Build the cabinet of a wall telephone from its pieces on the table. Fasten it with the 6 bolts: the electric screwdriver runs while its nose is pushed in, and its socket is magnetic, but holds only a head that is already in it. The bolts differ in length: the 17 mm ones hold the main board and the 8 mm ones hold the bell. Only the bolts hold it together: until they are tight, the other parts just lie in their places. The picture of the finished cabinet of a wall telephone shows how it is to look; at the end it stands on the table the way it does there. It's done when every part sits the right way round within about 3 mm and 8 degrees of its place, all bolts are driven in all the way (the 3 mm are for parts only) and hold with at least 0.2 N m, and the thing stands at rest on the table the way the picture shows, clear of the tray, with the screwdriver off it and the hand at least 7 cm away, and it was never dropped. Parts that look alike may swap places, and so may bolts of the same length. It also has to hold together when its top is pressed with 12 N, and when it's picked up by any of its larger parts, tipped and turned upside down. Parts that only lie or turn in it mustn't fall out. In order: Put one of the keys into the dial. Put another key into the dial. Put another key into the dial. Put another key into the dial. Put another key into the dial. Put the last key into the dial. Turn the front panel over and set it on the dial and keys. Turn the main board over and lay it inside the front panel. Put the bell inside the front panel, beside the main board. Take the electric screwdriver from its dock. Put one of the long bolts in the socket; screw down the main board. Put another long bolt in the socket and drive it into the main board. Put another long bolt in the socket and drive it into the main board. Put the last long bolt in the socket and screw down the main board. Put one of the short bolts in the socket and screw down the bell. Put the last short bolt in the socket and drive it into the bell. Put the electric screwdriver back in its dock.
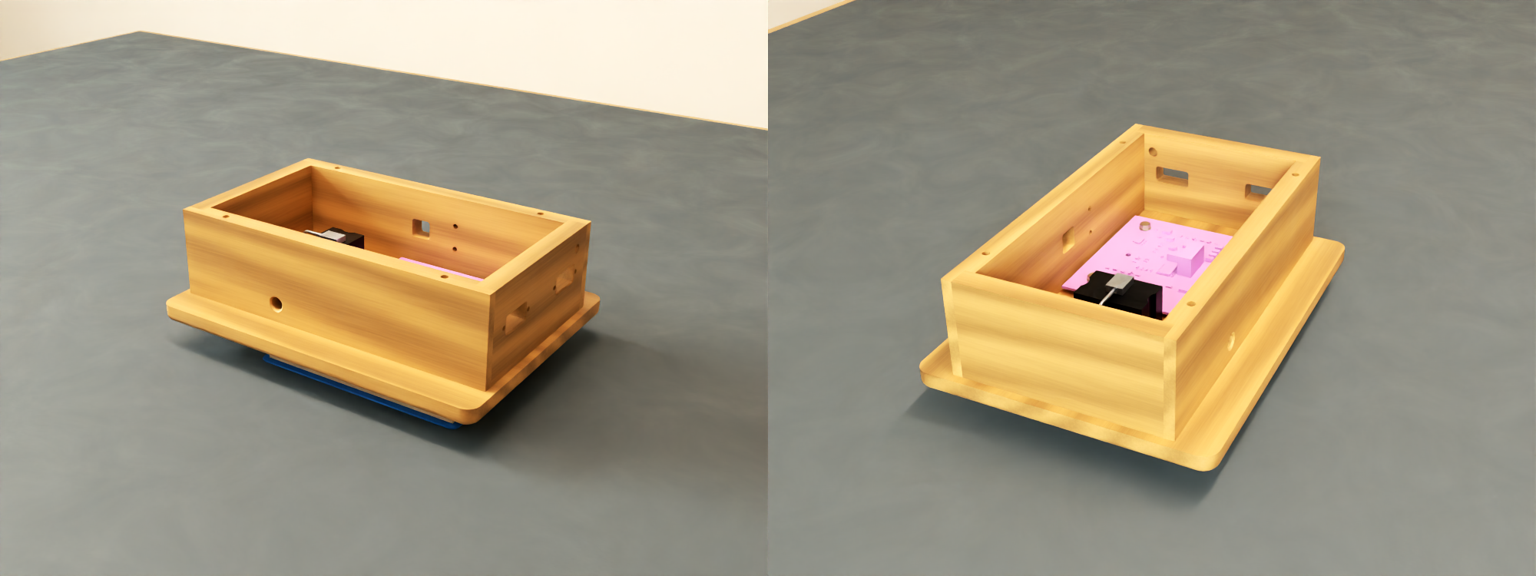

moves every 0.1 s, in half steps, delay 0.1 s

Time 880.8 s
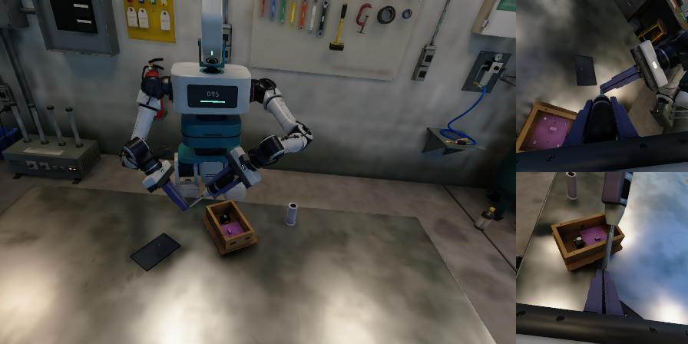C534 R450680447560578484488490401001e382672510 L472657446430571501437437546034e553632509

L497502502526474500500
L497502502529474501500
L497502502517484501500
L497502502500500500500
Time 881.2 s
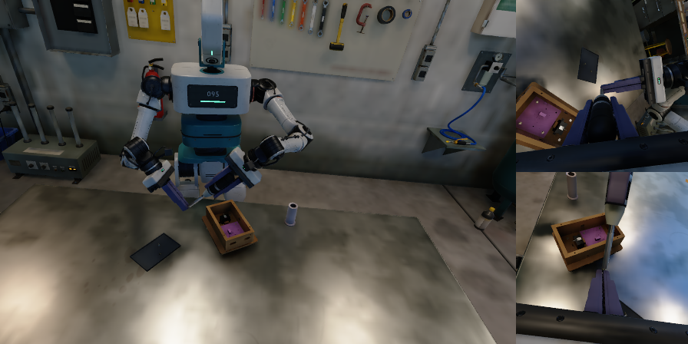C534 R450680447560578484488490401002e382672510 L472658446430571502430431520034e553632509

L497502502496506500500
L497502502497504499500e502496499
hold
hold
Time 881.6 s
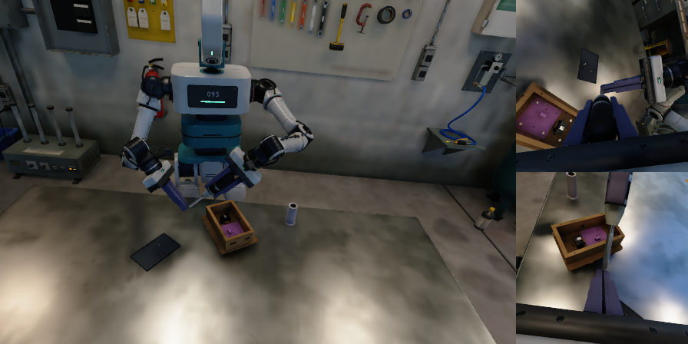C534 R450681447560578484488490401002e382673510 L472658446430571502431432523034e554631509

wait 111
R502498499
R498500501
R496504500
R493506500
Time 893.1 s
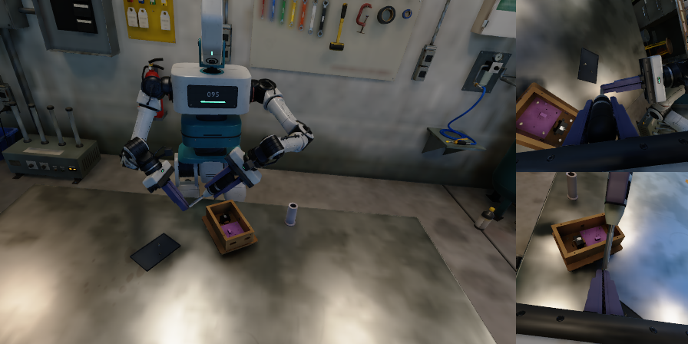C534 R450681447561578484488489401002e382673511 L472658446430571502431432524034e554631509

R493508500
R492510498
R493508497
R494504499
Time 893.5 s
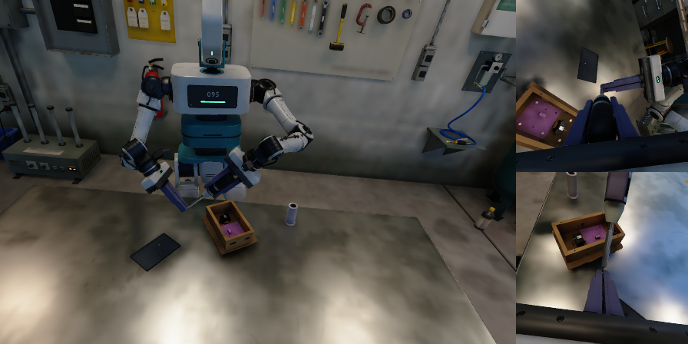C534 R449682447561578484488489401002e381673512 L472658446430571502431432524034e554631509

hold
hold
hold
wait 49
R503496501
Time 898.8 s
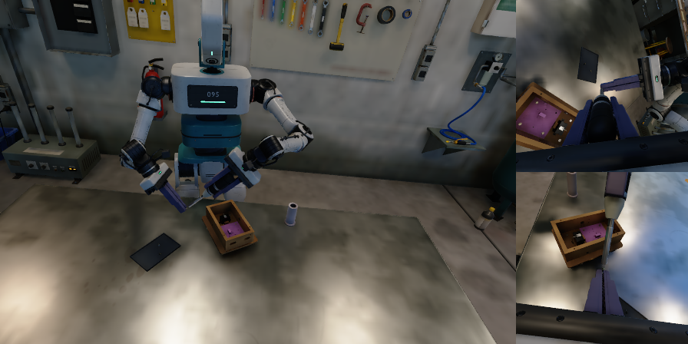C534 R448683447561578484488489401002e380673512 L472658446430571502431432524034e554631509

R506492501
R506490501
R504492500
R504496500
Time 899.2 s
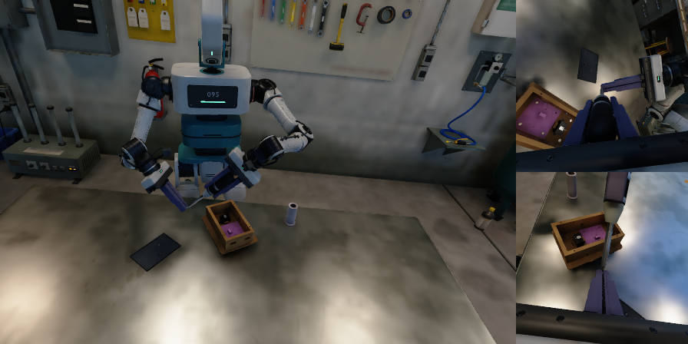C534 R449681447561578484488489401002e381673511 L472658446430571502431432524034e554631509

R503498501
R502496499
R500496500
R500498500
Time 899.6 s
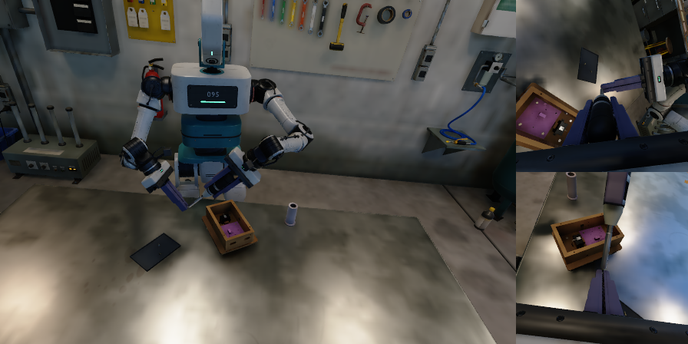C534 R450680447561578484488489401002e382672510 L472658446430571502431432524034e554631509

R502498499
hold
R503500498
hold
R503500501
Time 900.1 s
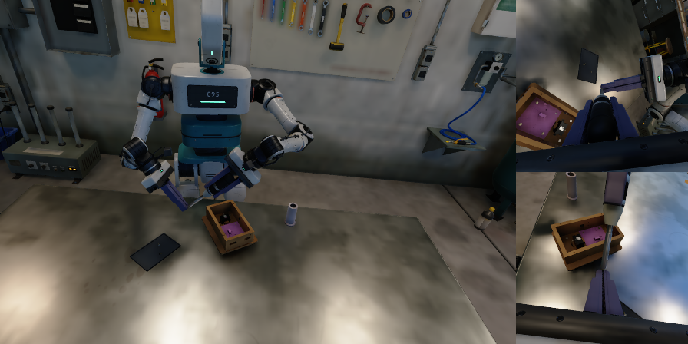C534 R450681446561578484488489401002e382672510 L472658446430571501431432523034e554631509

R501498502
hold
R499496503
hold
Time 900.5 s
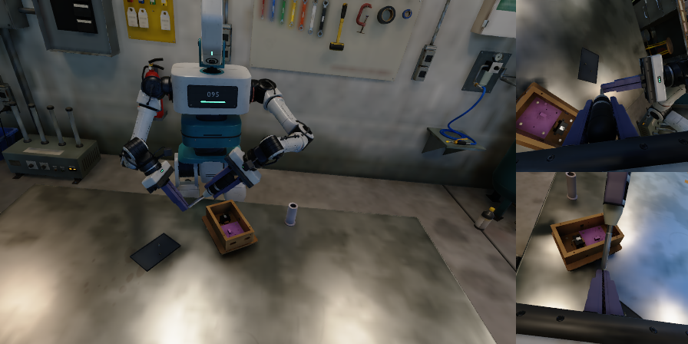C534 R450681446561578484488489401002e382672510 L472658446430572501431432523034e554631509

hold
R502498499
R503498498
hold
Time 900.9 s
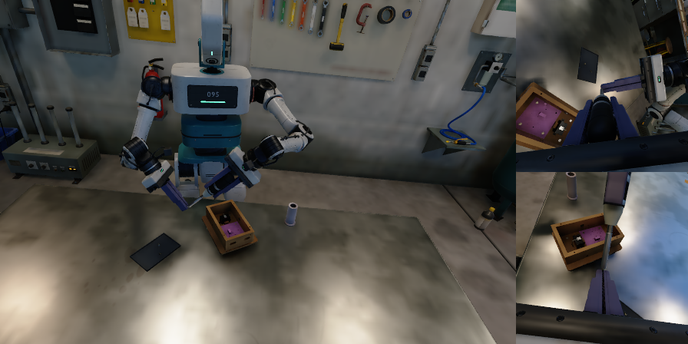C534 R450680447560578484488489401002e382672510 L472658446430571502431432523034e554631509

R503498501
L498500501
hold
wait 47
L498500501497504502500
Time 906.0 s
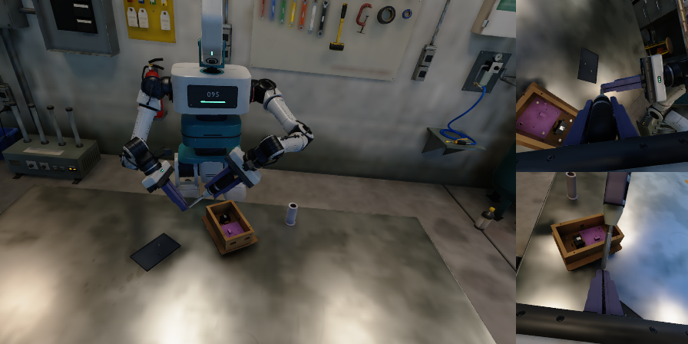C534 R450680447560578484488489401002e382672510 L472658446430571502431432524034e554631509

R503498501 L498500501488512500500
L498500501479520501500
L498500501474526500500
L498500501472528501500
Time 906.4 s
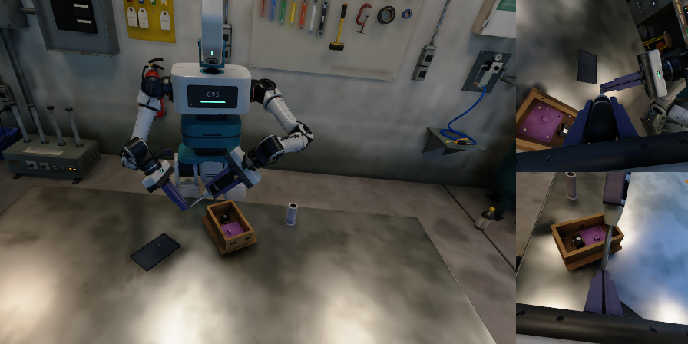C534 R450680447560578484488489401002e382672510 L472658446430571501434435538034e554632509

L496500500472528501500
L496500500472528501500
L497498502472528501500
L498498501472528501500
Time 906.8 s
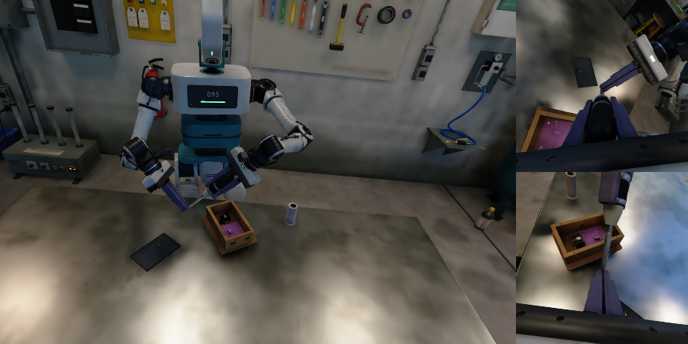C534 R450680447560578484488489401002e382672510 L472658446430572501445445563034e553632509

L498500501472528501500
L497500502473528503500
L497500502472528501500
L497500502472528501500
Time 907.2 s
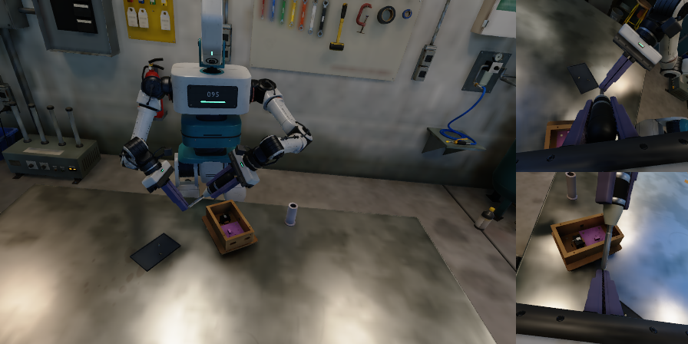C534 R450680447560578484488489401002e382672510 L472658446430571501458458581034e553633509

L498500501472528501500
L498500501472528501500
L498498501472528501500e500496500
L498498501474528500500
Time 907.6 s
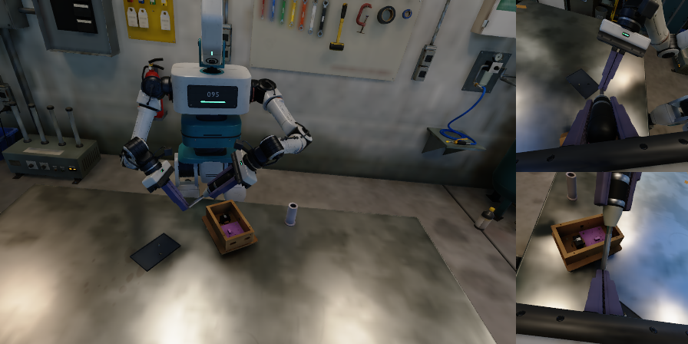C534 R450680447561578484488489401001e382672510 L472658446430571500477477594034e553634509

L498498501474528500500
L498498501479522501500
L498496501496506500500
L498496501506494501500
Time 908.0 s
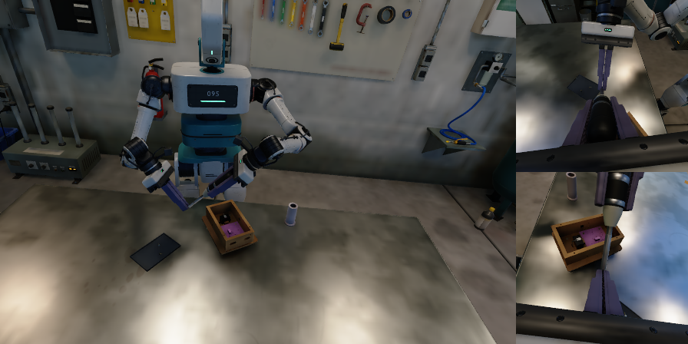C534 R450680447561578484488489401002e382672511 L472658446430572500495495600034e553633509

hold
L500498500504498502500
hold
hold
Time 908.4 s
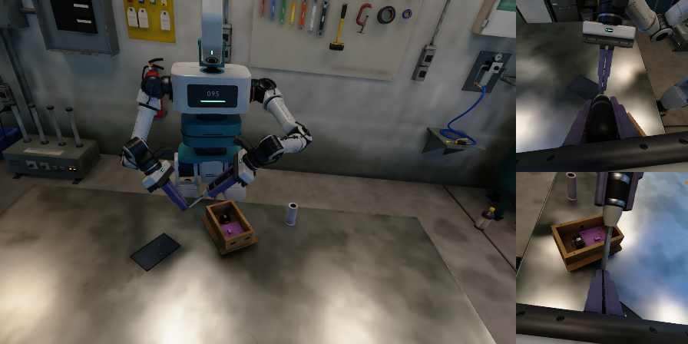C534 R450680447561578484488489401002e382672511 L472658446430572500492492599034e553633509

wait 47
R503502501500500500514
R503502501500500500508
hold
R500500500
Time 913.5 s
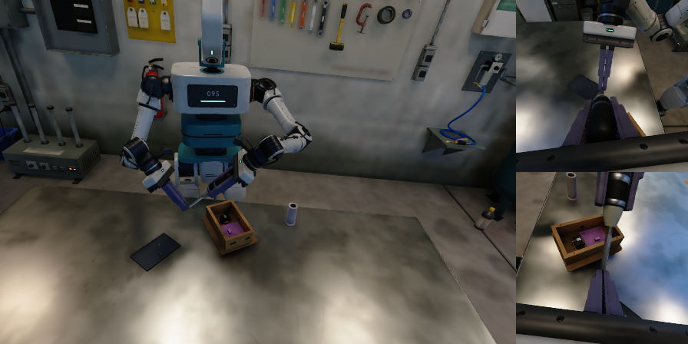C534 R450680447561578484488489401002e382672511 L472658446431572500492492599034e552633509

hold
hold
hold
R498500501
R497498502
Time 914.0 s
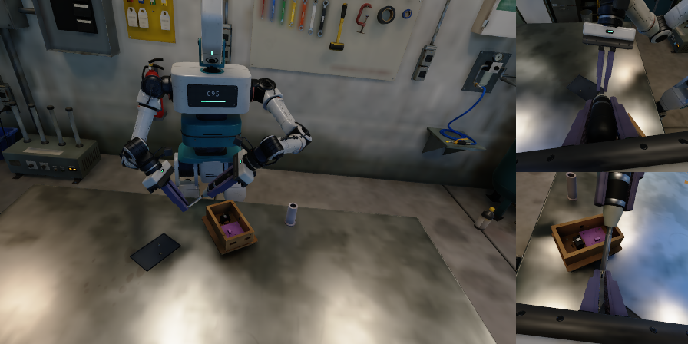C534 R450680447561578484488489401009e382672511 L472658446430571501492491599034e552633509

R491496501 L500498500
R488494500
R484494501
R482494502
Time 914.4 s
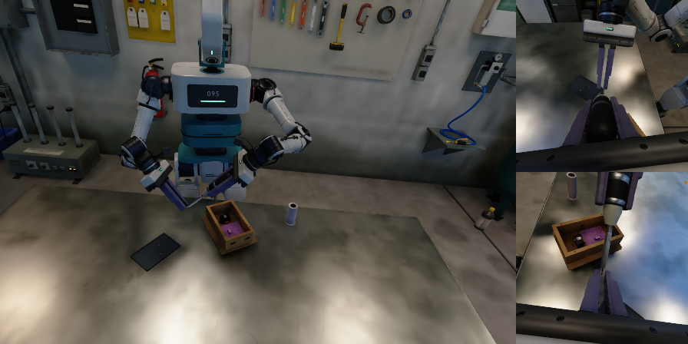C534 R448679447561578484488489401009e381672511 L472658446430571501492491599034e552633509

R489496502
hold
hold
hold
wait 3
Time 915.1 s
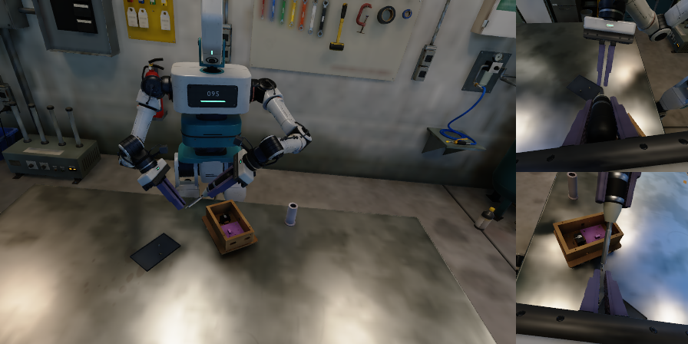C534 R447679447561578484488489401009e380672511 L472658446430571501492491599034e552633509

hold
hold
hold
hold
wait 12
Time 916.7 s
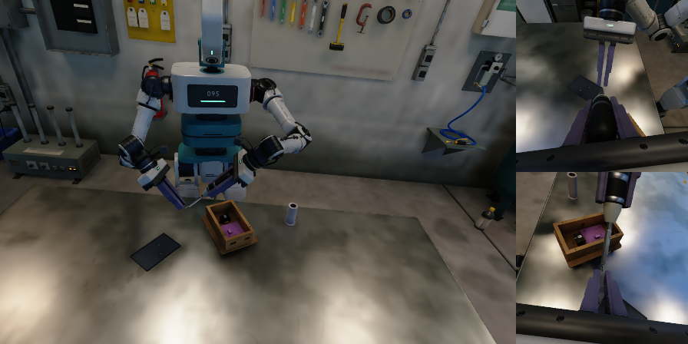C534 R447679447561578484488489401009e380672511 L472658446430571501492491599034e552633509

hold
hold
hold
hold
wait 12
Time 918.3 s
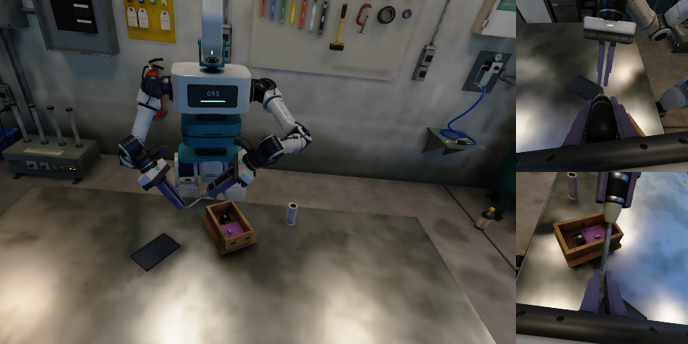C534 R447679447561578484488489401009e380672511 L472658446430571501492491599034e552633509

hold
hold
hold
hold
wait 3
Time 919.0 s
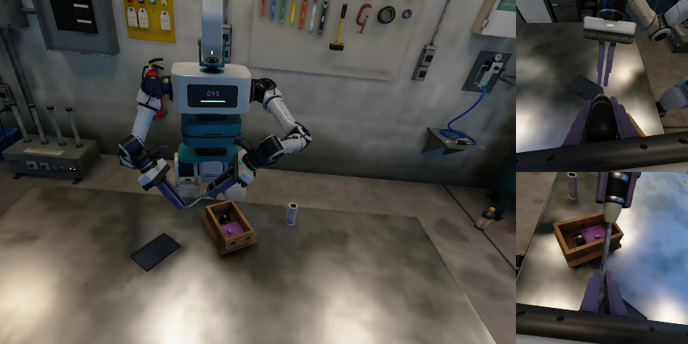C534 R447679447561578484488489401009e380672511 L472658446430571501492491599034e552633509

hold
hold
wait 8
R498504497493488504500 L507492503500498488500
R496510493485472510500 L513484506501496471500
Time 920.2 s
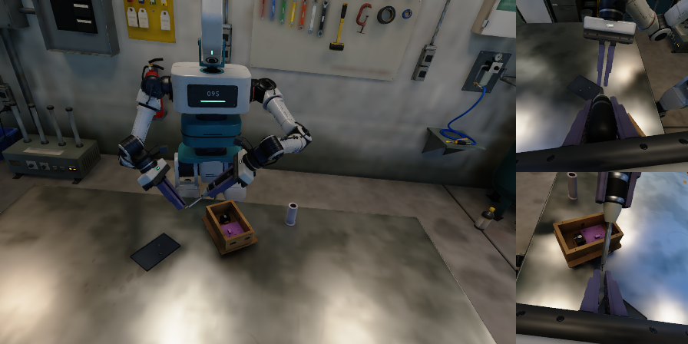C534 R447679447561578484488489401009e380672511 L472658446430571501492491599034e552633509

R494516490476460515500 L515480509503496460500
R492518488471454518500 L515484509504496457500
R491518487470452517500 L517490508502496458500
R490520485473450517500 L517496508503494460500
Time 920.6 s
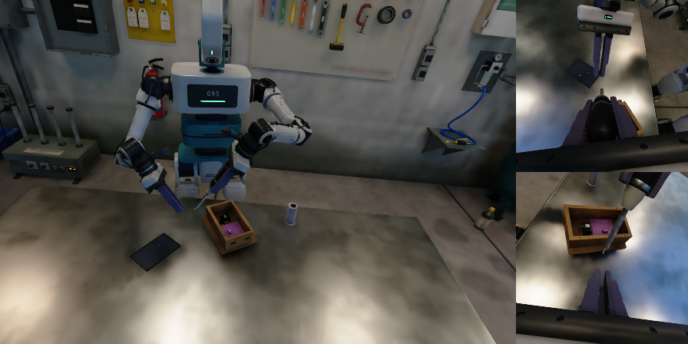C534 R445682444555582488522471407009e376667506 L475654448455589500486494599034e548620504

R492518484473448517500 L520504509502494458500
R491516482471448518500 L521514508502494458500
R490516485473448517500 L517528508501494461500
R492516484475448516500 L513542506501496464500e466486488
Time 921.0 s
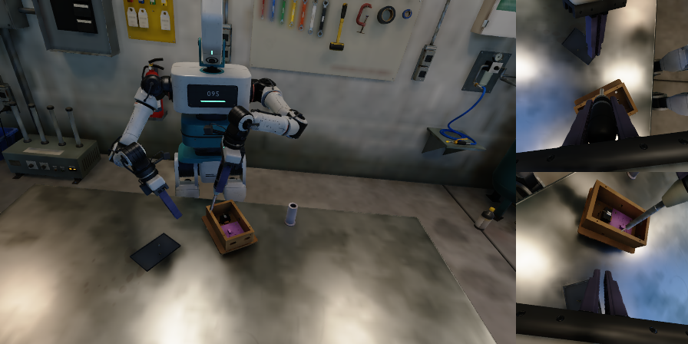C534 R444686441549587491555461426009e374663503 L479656450481598499481497598034e542614501

R493516485475448516500 L509550504501498476500
R493516485477448517500 L503548501501498487500
R493516485479446516500 L500542500
R494516487479444516500 L501534502
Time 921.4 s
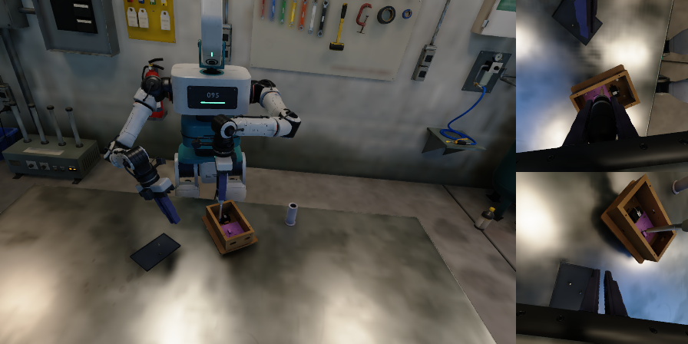C534 R442690437540591493586460467009e373658497 L481668450501600500478500598034e536615499

R494516487479444516500 L501522502
R494514487481444515500 L500510500
R491516487484444515500
R490516485485444514500
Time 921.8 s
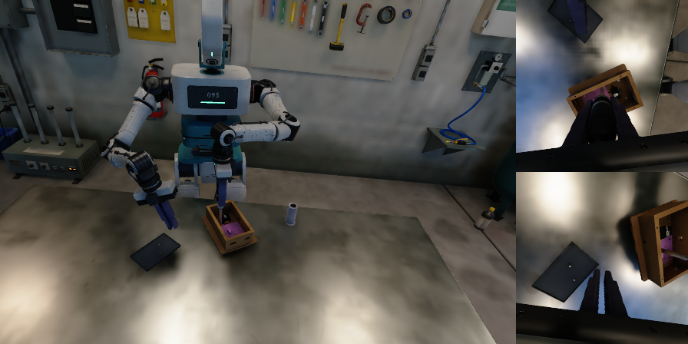C534 R440694434532595495594469512009e374654493 L481672450501600500478500598034e537617499

R492516484485444514500
R493518485487442513500
R493518485488442515500
R493516485490442514500
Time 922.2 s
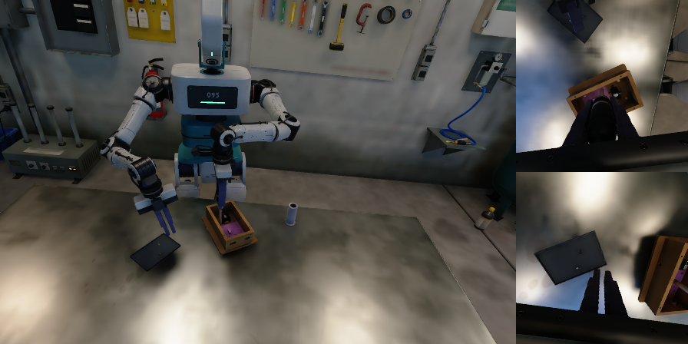C534 R439697431524597497585480549009e376651490 L481672450501600500478500598034e537617499

R492516484491442513500e512474485
R490518485491442513500
R493516485493440512500
R493516485493440512500
